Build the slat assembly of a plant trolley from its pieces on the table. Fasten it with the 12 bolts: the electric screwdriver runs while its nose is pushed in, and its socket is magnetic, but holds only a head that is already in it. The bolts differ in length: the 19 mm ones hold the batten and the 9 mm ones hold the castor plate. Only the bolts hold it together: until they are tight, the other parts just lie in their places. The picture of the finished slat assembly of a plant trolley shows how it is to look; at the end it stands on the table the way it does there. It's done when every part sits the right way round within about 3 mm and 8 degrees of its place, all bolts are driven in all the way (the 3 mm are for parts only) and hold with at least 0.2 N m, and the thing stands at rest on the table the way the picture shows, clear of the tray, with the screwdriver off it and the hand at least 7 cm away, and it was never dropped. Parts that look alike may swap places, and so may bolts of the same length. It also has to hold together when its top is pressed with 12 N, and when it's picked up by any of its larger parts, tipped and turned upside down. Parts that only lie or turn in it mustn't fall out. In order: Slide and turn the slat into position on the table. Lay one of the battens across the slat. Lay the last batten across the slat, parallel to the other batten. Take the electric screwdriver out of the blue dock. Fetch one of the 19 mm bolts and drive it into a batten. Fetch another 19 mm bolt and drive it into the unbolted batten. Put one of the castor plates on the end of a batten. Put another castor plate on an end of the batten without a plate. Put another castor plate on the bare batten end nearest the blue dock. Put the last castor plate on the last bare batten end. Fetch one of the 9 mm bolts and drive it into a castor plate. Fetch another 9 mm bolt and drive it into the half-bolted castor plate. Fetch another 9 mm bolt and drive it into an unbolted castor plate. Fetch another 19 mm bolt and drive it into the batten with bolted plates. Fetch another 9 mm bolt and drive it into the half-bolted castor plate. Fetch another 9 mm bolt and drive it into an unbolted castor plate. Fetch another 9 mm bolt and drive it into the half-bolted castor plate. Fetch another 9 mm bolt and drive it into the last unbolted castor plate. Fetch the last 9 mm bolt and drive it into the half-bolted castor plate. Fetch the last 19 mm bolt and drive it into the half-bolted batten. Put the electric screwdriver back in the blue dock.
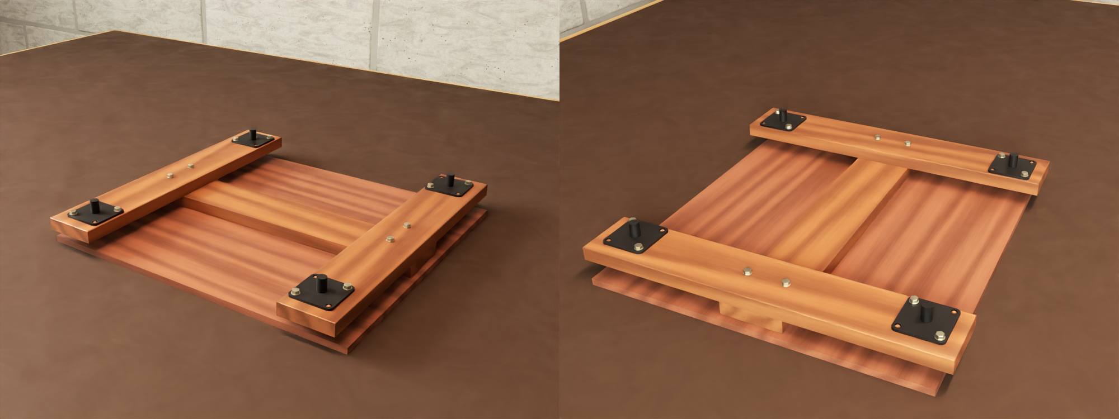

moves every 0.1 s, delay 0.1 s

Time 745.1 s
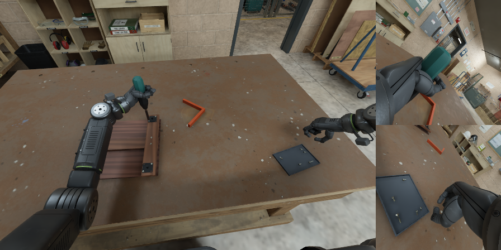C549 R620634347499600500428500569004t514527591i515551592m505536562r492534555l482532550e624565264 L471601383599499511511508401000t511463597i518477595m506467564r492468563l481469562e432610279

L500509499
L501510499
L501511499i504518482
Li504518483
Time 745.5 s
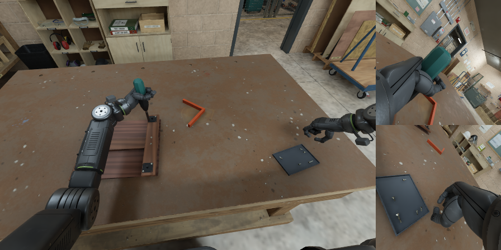C549 R620634347499600500428500569004t514527591i515551592m505536562r492534555l482532550e624565265 L471604383599500511511508401000t512463597i518478594m506467564r492468563l481469562e432611280

L500506499
L499505500
L498504500i505519481
hold
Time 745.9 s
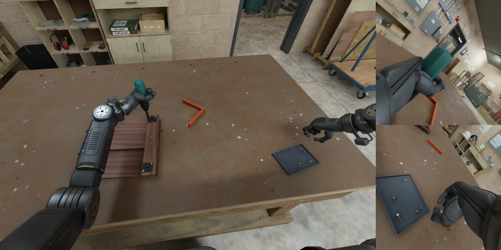C549 R620634347499600500428500569004t514527591i515551592m505536562r492534555l482532550e623565266 L471604383599501511511508401000t512463597i518477595m506467564r492468563l481469562e432610281

hold
hold
Li504518482
L498503498i504518483
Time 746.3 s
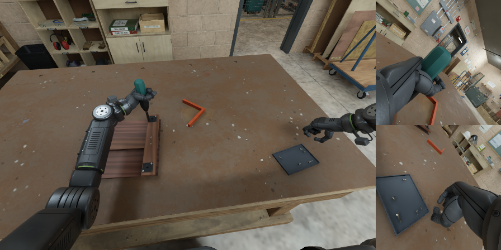C549 R620634347499600500428500569004t514527591i515551592m505536562r492534555l482532550e623565265 L471604383599501511511508401000t512463597i518478594m506467564r492468563l481469562e432610281

hold
L499504498
Li505519480
L500503498
